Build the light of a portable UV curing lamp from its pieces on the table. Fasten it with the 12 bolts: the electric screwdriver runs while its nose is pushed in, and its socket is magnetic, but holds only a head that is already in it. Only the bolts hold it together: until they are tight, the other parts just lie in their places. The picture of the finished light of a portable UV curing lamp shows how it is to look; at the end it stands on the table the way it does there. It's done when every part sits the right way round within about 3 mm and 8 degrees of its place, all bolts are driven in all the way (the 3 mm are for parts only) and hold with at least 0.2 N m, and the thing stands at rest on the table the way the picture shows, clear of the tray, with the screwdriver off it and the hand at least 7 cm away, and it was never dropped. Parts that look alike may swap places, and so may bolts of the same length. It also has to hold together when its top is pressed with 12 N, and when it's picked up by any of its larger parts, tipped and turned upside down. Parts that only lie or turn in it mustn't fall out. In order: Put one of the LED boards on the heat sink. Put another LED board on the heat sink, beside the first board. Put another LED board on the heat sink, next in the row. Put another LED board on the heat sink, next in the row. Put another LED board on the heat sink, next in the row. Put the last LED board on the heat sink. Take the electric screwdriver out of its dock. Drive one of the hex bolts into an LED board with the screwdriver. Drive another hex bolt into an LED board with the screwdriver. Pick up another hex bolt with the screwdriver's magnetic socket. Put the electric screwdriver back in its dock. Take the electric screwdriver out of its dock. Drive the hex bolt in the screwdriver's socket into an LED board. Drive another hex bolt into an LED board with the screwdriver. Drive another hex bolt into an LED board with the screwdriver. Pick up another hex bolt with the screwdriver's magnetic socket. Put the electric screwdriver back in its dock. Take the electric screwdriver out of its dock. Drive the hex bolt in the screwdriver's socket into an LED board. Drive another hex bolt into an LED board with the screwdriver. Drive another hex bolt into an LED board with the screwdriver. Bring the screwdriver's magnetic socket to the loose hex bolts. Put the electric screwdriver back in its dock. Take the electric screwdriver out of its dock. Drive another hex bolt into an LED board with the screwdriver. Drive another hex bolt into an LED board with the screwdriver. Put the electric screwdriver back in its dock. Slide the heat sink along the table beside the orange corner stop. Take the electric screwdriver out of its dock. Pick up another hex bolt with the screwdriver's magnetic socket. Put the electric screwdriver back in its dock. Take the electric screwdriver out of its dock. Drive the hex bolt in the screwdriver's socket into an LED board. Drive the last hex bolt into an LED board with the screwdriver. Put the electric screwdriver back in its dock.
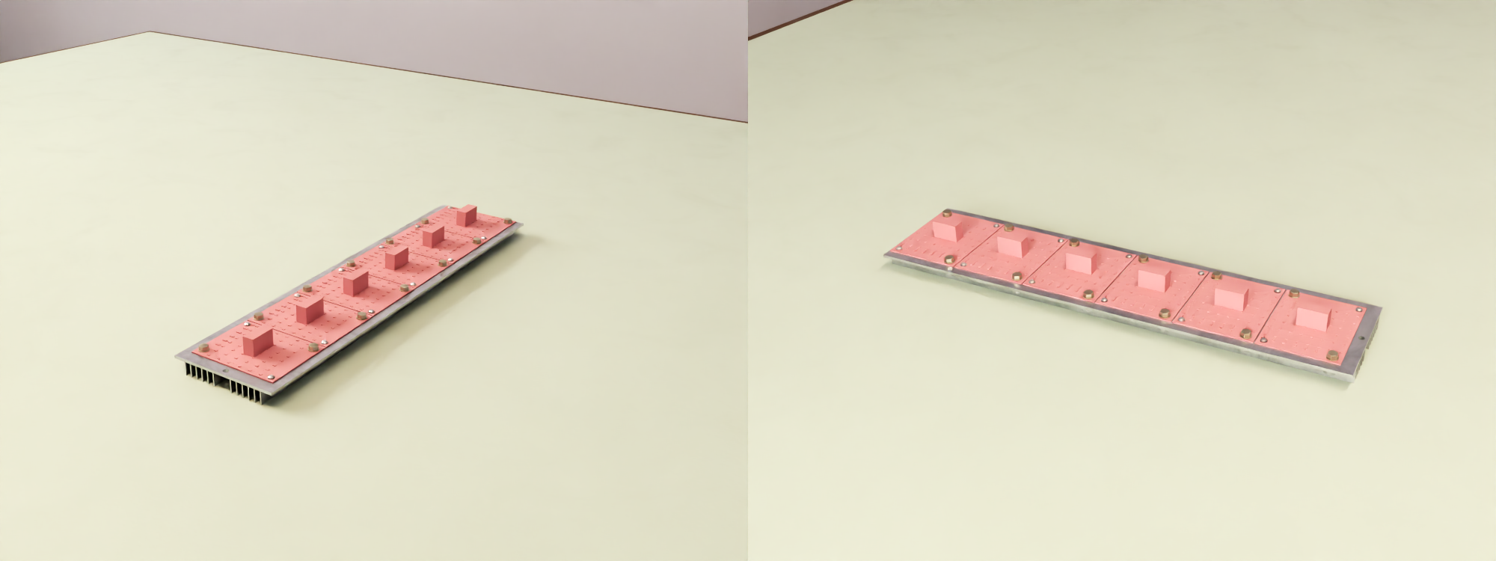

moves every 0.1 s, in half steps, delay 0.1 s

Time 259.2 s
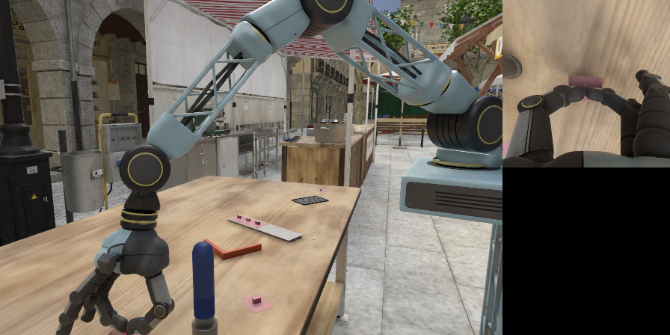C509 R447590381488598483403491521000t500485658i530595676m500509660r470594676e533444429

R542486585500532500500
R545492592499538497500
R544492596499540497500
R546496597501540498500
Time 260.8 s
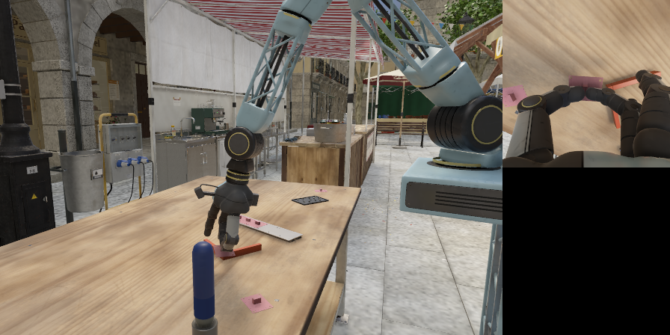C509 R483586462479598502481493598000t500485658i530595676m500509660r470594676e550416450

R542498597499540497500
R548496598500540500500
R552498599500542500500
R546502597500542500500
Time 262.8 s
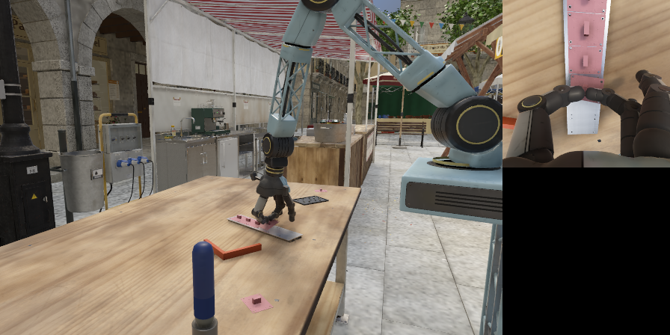C509 R515593534491598517573495568000t500485659i530595676m500508660r470594676e549419484

hold
hold
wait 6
Rm500492496
hold
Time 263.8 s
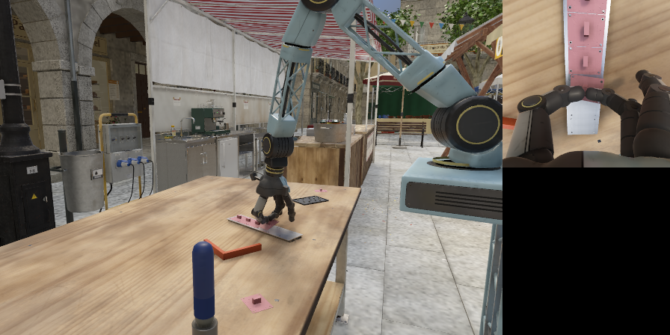C509 R515593534491598517573495568000t500485659i530595676m500508660r470594676e549419484

hold
hold
hold
hold
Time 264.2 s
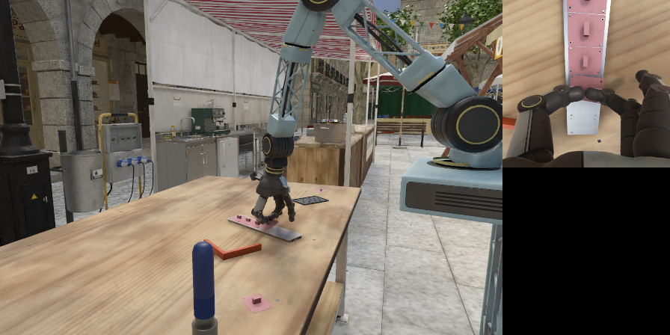C509 R515593534491598517573495568000t500485659i530595676m500508660r470594676e549419484

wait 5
Rt500508495
hold
hold
hold
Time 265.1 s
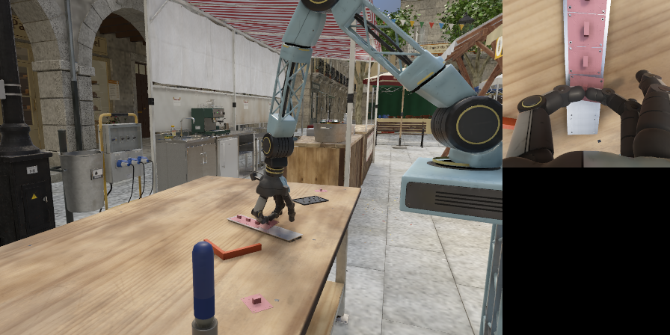C509 R515593534491598517573495568000t500485659i530595676m500509660r470594676e549419484

hold
hold
hold
Rt500507495
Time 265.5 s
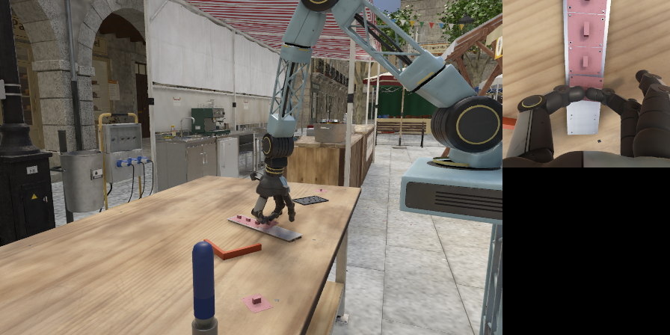C509 R515593534491598517573495568000t500486659i530595676m500509660r470594676e549419484

hold
hold
hold
hold
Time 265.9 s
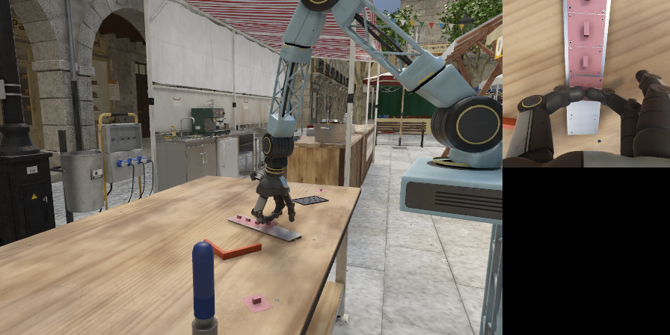C509 R515593534491598517573495568000t500486659i530595676m500509660r470594676e549419484

Rm500491495
hold
hold
hold
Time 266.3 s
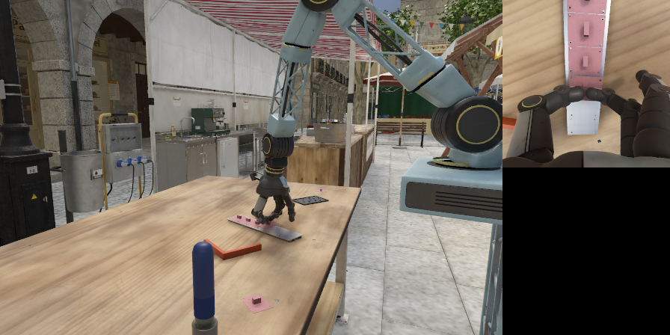C509 R515593534491598517573495568000t500486659i530595676m500509661r470594676e549419484

hold
hold
hold
hold
hold
hold
hold
hold
hold
hold
hold
hold
hold
hold
hold
hold
hold
hold
hold
hold
hold
hold
hold
hold
hold
hold
hold
hold
hold
hold
hold
hold
hold
hold
hold
hold
hold
hold
hold
hold
hold
hold
hold
hold
hold
hold
hold
hold
hold
hold
hold
hold
hold
hold
hold
hold
hold
hold
Rm500490494
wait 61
Rt500506496
hold
hold
hold
hold
hold
hold
hold
hold
R500502500
R500506500499498502500
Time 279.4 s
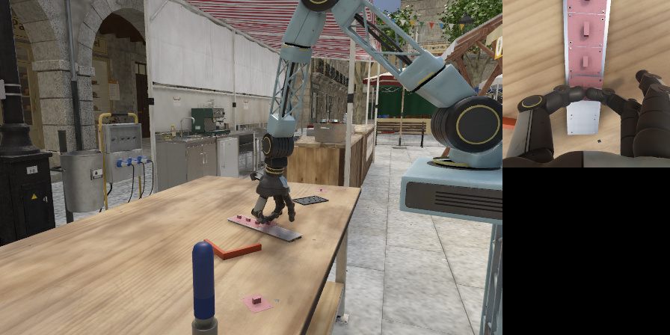C509 R515593534491598517573495568000t500486659i530595676m500509660r470594676e549419484

R498508499
R500508500497498501500
R499508497497498501500
R501506498
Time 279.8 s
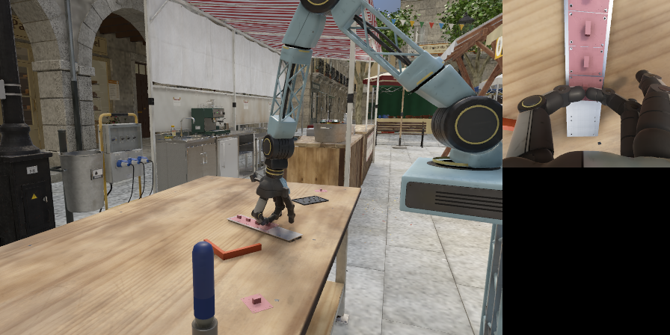C509 R515595534490598516572496569000t500486659i530595676m500509660r470594676e549420487

R502504501499500502500
hold
hold
hold
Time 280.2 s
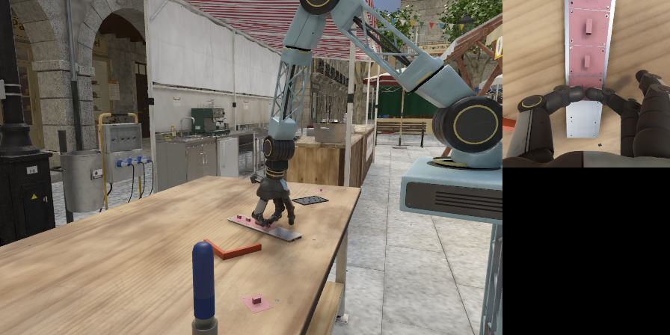C509 R515596534489598515572497570000t500486659i530595676m500509661r470594676e550420490

hold
hold
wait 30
R499500502
hold
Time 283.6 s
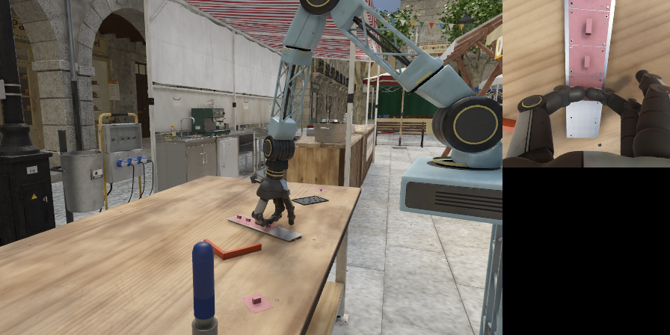C509 R515596534489598515572497569000t500486659i530595676m500509660r470594676e550420491

hold
R500502500
hold
R500500500
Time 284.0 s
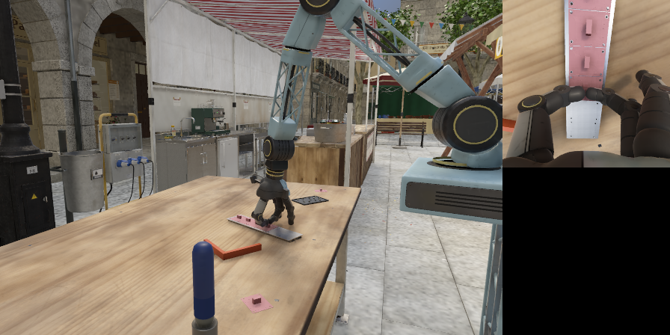C509 R515596534489598515572497570000t500486659i530595676m500509661r470594676e550420491

hold
hold
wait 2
Rm500490493
hold
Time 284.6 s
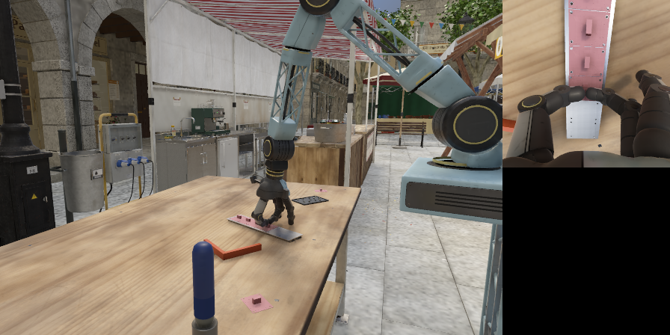C509 R515596534489598515572497570000t500486659i530595676m500509661r470594676e550420491

hold
hold
hold
hold
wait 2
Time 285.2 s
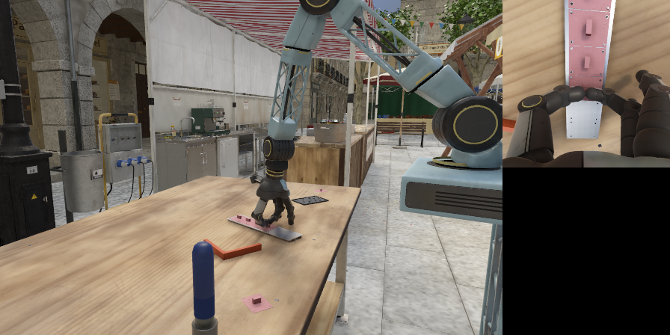C509 R515596534489598515572497570000t500486658i530595676m500509660r470594676e550420491

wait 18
Rt500504498m500493496
Rt500501499m500498499
Rt500499500m500501500
hold
Rt500498500m500502500
Rt500497500i500507497m500504500r500507497
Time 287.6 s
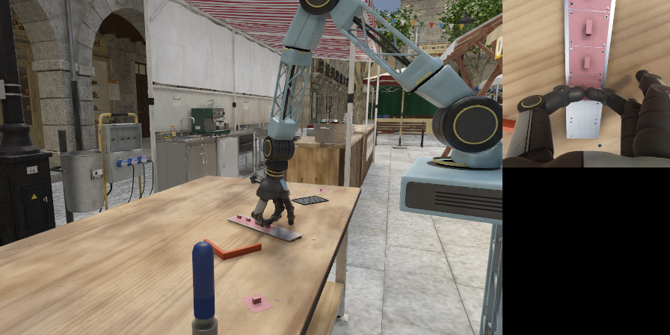C509 R515596534489598515572497569001t500485658i530595676m500510660r470594676e550420491

Rt500495500i500515492m500507500r500517491
Rt500493500i500517491m500509500r500520489
Rt500495500i500516490r500519488
Ri500515490r500515490
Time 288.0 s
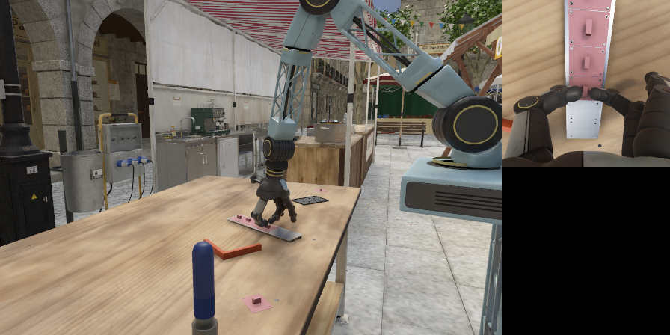C509 R515596534489598515572497569014t500480658i530610668m500517660r470611667e550420491

Ri500512491r500510492
Ri500508493r500506495
Ri500504496
hold
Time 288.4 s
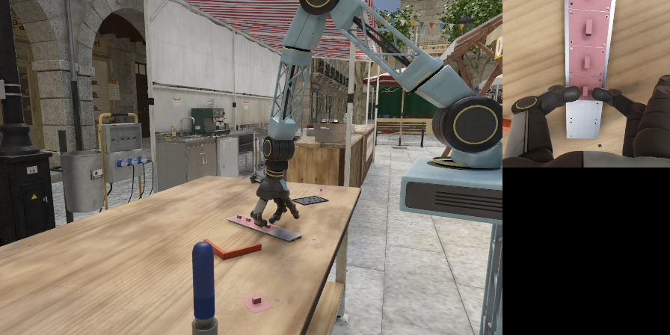C509 R515596534489598515572497569019t500478658i530622659m500520660r470623658e550420491

Ri500503497r500501499
Ri500503497
Ri500503497
hold
Ri500506495
hold
Ri500504497
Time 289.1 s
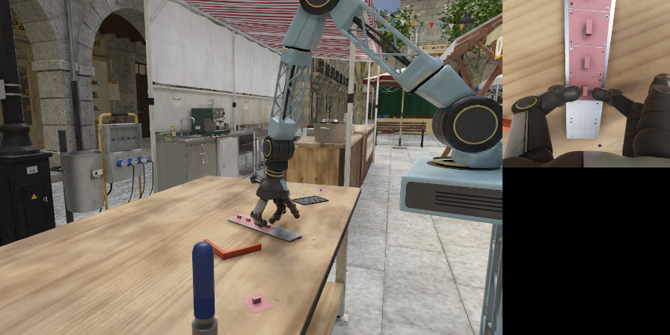C509 R515596534489598515572497569019t500478658i530620661m500520660r470624657e550420491

Ri500503497
hold
hold
hold
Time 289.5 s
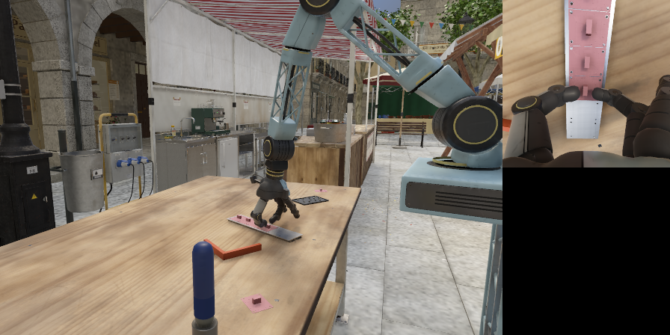C509 R515596534489598515572497569019t500478658i530624657m500520660r470624657e550420491

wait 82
R500498500
R499492497500498500500
R500480493500496500500
R499468483500490500500
R498456467500480500500
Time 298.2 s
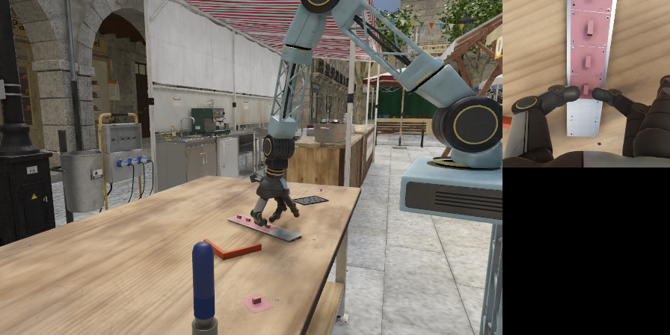C509 R515594533489598515571497571019t500478658i530625657m500520660r470624657e551419489

R496454452501468498500
R495462446501458498500
R492476447500452500500
R493490452500448500500
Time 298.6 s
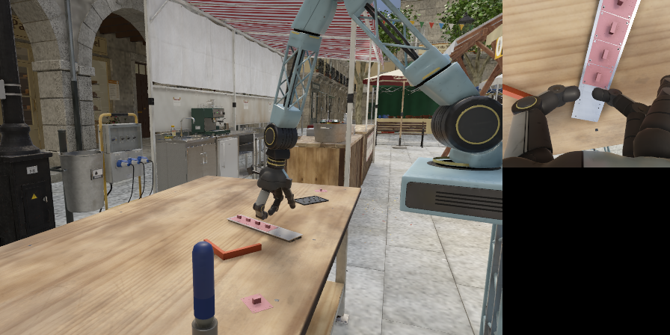C509 R514585524486598513553496584019t500478658i530625657m500520660r470624657e557411483

R494496455500446500500
R494500455500444500500
R496500459498444499500
R496500459498446499500
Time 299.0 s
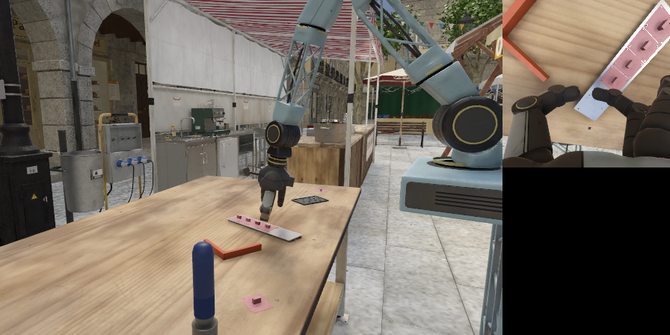C509 R512584513482598508516495599019t500478658i530625657m500520660r470624657e562408488

R493500457499446502500
R494500455499446502500
R495500456497446501500
R494502455498446499500
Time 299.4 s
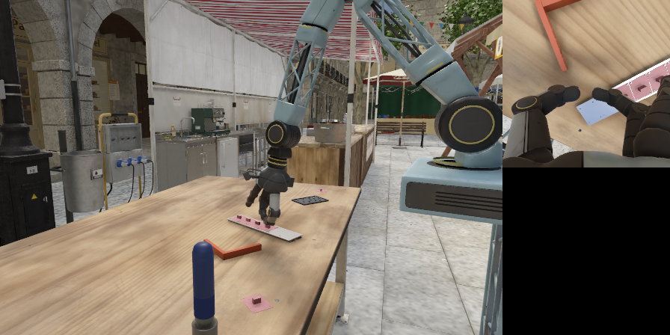C509 R511584504481598500474495597019t500478658i530625657m500520660r470625657e565408493

R493502457500446500500
R494500455499444502500
R494498458499444502500
R494500458499446502500
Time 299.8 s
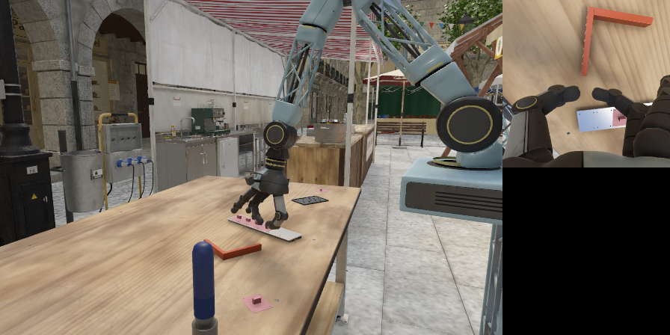C509 R510584494483598493437495578019t500478658i530625657m500520660r470625657e566409497

R493502452500446500500
R493502452498446499500
R495500453498446499500
R495500456499446502500
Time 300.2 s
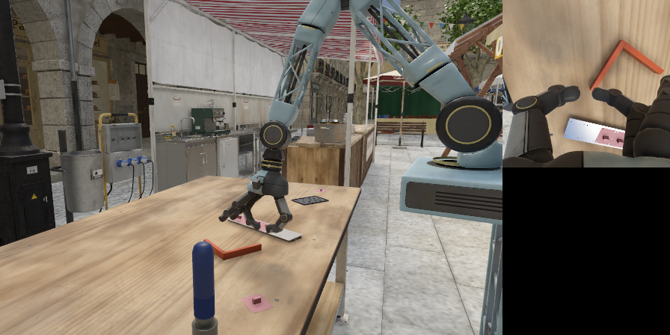C509 R508584484487598486411495546019t500478658i530625657m500520660r470625657e564411500

R494500455499446502500
R494500455500446500500
R493500457500446500500
R494500455497446501500
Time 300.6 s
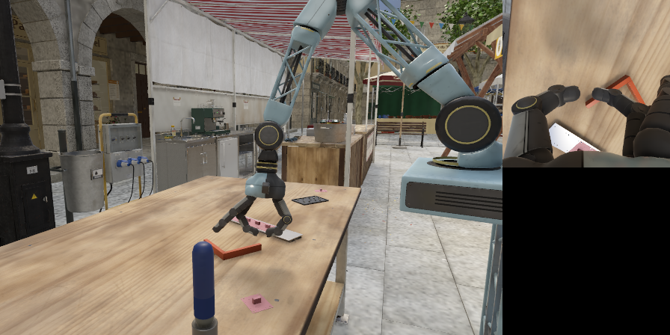C509 R507584474493598482400494506019t500478658i530625657m500520660r470625657e562413501

R494498455497446501500
R492500454500446500500
R490500453500444500500e478522507
R491500456500444500500
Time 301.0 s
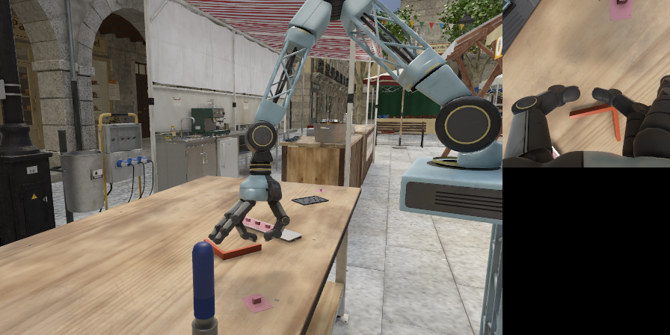C509 R506584464501598481406494465019t500478658i530625657m500520660r470625657e559416502

R491500458497446501500
R492502454498446499500
R491502456500446500500
R494502455500446500500
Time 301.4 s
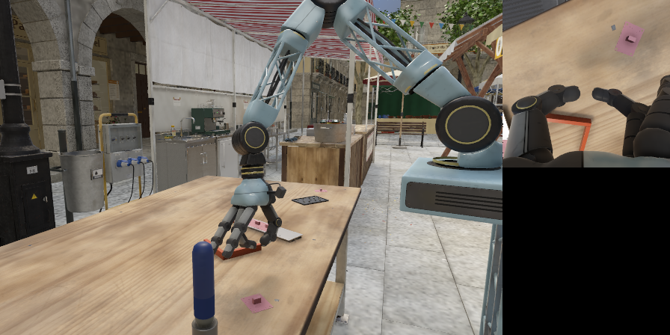C509 R504584454509598482429493430019t500478658i530625657m500520660r470625657e553422503

R493500452499446502500
R494500455497446501500
R494498455498446499500
R495500453500446500500
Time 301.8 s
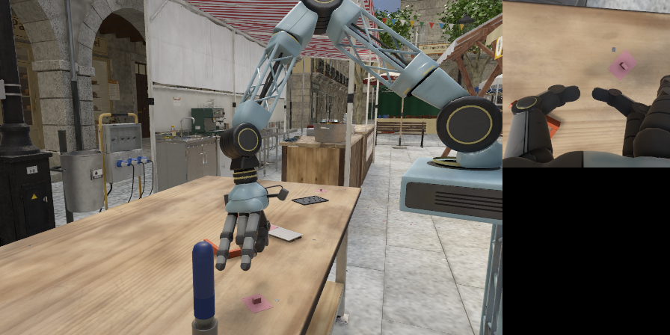C509 R503584445515598486463493407019t500478658i530625657m500520660r470625657e548426501

R495500453500446500500
R495500453500446500500
R493502452500446500500
R492506440500448500500
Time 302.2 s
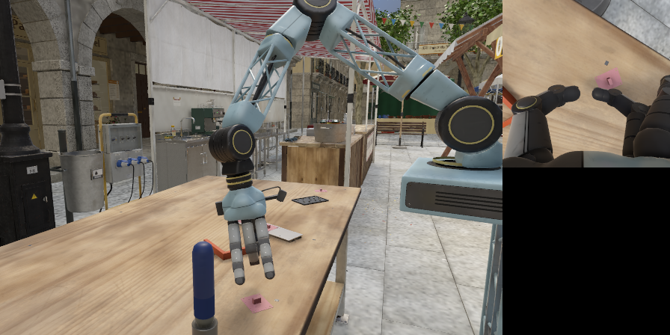C509 R502584435520598493504493400019t500478658i530625657m500520660r470625657e542431496

R490510438500452500500
R490510446500462500500
R493508460499474502500
R497504476499486502500
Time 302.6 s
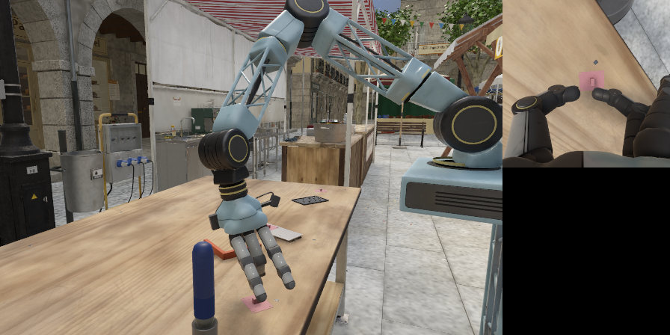C509 R500586423521598501538492408019t500478658i530625657m500520660r470625657e535437489

R498500489500494500500
hold
hold
hold
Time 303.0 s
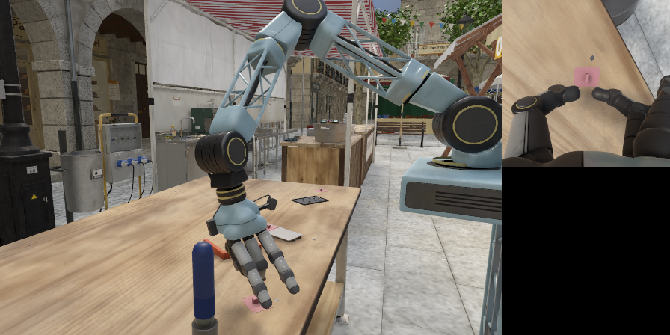C509 R499587419521598502545492411019t500478658i530625657m500520660r470625657e533439486

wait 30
R503502499
R504512501e494510506
R511528502
R515540503
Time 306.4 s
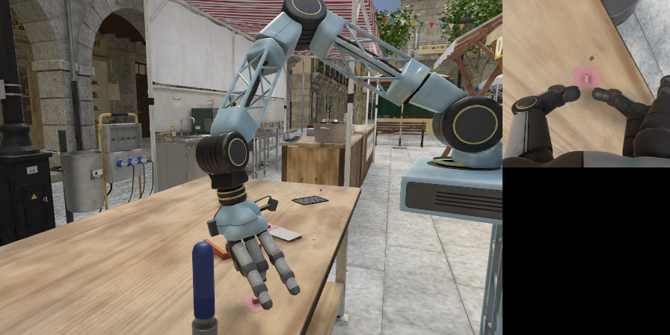C509 R500588419521598502545492411019t500478658i530625657m500520660r470625657e533440487

R516544501
R512542500
R506532502
R503520499
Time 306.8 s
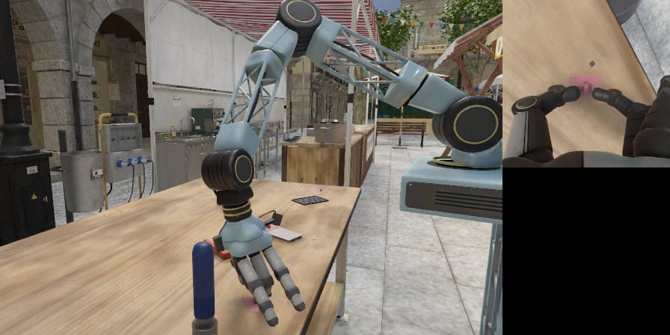C509 R503597420521598502545492411019t500478658i530625657m500520660r470625657e530444485

R501510498
hold
hold
Rt500503500m500497500
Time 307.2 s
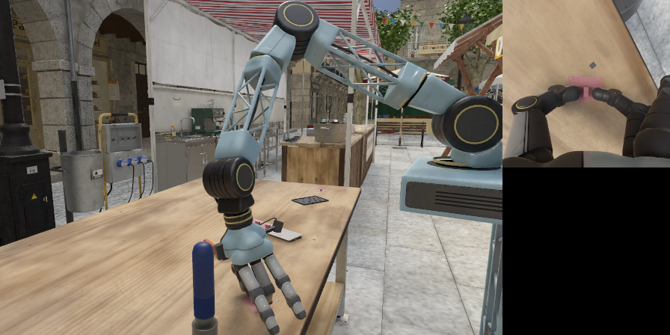C509 R503600420521598502545492411019t500478658i530625657m500520660r470625657e528446485

Rt500505500m500494500
hold
Rt500505499m500494499
Rm500494499
Rt500504500m500495500
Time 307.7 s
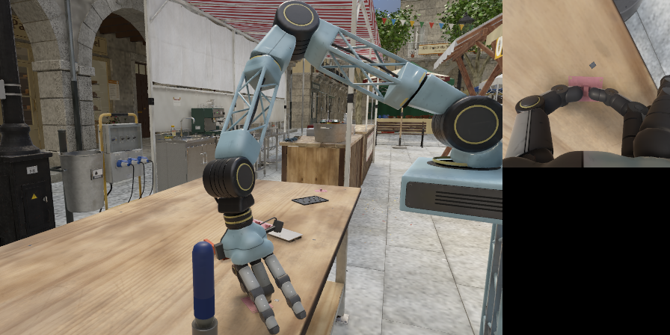C509 R503600420521598502545492411007t500483658i530625657m500513660r470625657e528446485

Rt500504500m500495500
Rt500504500m500499500
Rt500500499m500498499
Rt500502498i500496504m500495497r500496504
R502500501i500493506r500493506
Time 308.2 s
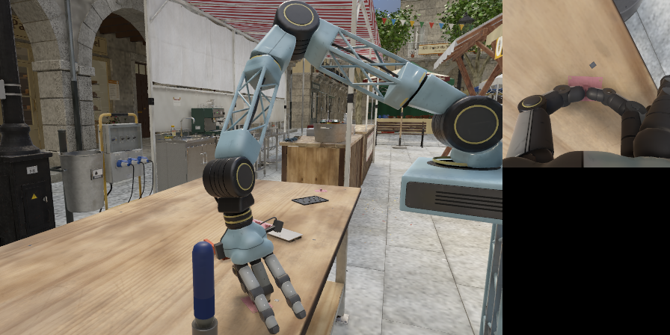C509 R503599420521598502545492411002t500485658i530625657m500510660r470624657e529446485

R500496500t500503498i500493506m500494497r500493506
R500488500r500495504
R499476497i500494504m500494497r500494505
R501470498t500504498i500493505m500493497r500493505
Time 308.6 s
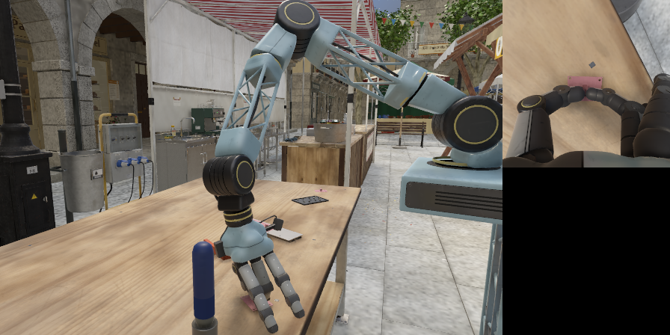C509 R503598419521598502545492411001t500485658i530618663m500509660r470618663e529445485

R500476500t500505497i500492506m500492496
R500488500i500492505m500491496
R500496500t500506497i500492505m500490495r500494504
Rr500492505
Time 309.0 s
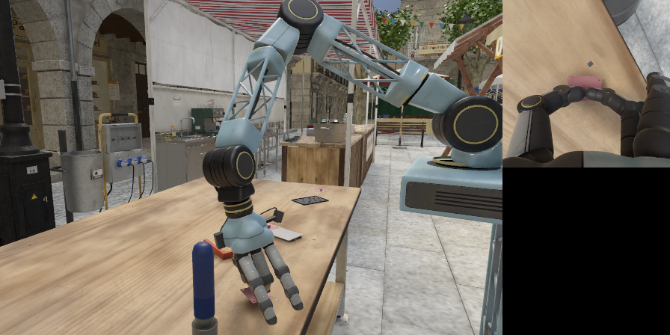C509 R503594419521598502545492411000t500485658i530608670m500509660r470611668e531442485

Rt500507496i500493504m500490494r500492505
Ri500493503
Ri500494503r500496502
Ri500495502
